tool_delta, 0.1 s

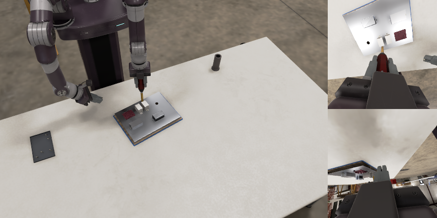R -311 1125 918, 61 74 29, -43 0 90, 2. L -94 1020 933, 1 100 -2, -100 1 -9, 30. Base. Camera 1193, 1 79 61, 100 -2 0

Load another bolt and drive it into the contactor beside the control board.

R500501500500500500498 L496510471495501497470 B500500500
